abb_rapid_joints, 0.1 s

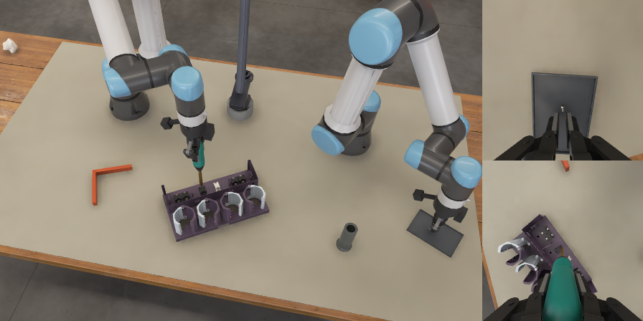R joints 33 -1 110 110 89 -52, 379 -52 983, 0 2 -100, -100 8 1, 36. L joints -58 6 137 147 90 7, 382 692 800, 3 7 -100, -91 41 0, 10. Camera 1122 219 2011, -58 -11 -81, -19 98 0
T_ROB_R: MoveAbsJ [32.7,-1.0,109.9,109.6,89.2,-52.5], vmax, fine, tool0;
T_ROB_R: g_MoveTo 35.6;
T_ROB_L: MoveAbsJ [-58.2,6.4,136.7,147.3,90.4,7.4], vmax, fine, tool0;
T_ROB_L: g_MoveTo 10.0;

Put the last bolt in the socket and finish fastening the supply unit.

T_ROB_R: MoveAbsJ [32.6,-0.9,110.4,110.2,89.2,-52.6], vmax, fine, tool0;
T_ROB_R: g_MoveTo 26.3;
T_ROB_L: MoveAbsJ [-58.4,7.2,137.2,148.6,90.4,6.6], vmax, fine, tool0;
